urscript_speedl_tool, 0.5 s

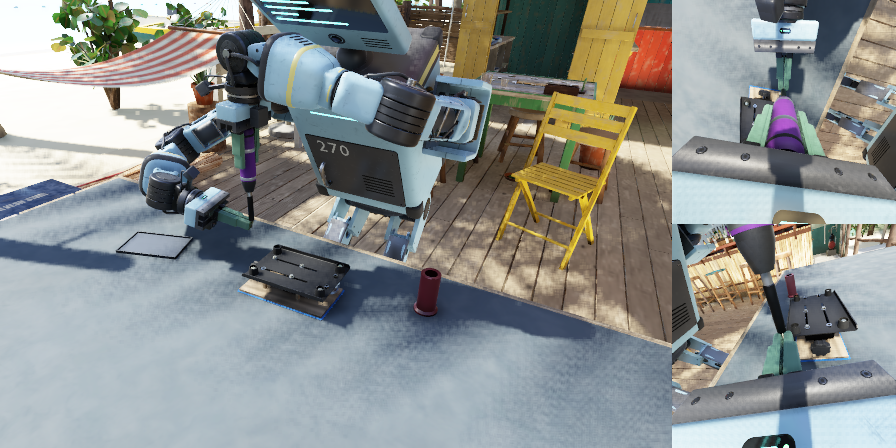R -181 464 862, 94 21 -28, -28 0 -96, 2. L -171 314 858, -3 100 3, 47 -1 88, 33. Base. Camera 566, 2 47 88, 100 -4 0

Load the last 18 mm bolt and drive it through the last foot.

speedl(in_tool([0.000, 0.000, 0.000, 0.00, 0.00, 0.00]), a=5) # right
rq_move(254) # right
speedl(in_tool([0.000, 0.000, -0.001, 0.00, 0.00, 0.00]), a=5) # left
rq_move(254) # left
set_base([0.000, 0.000, 0.000])
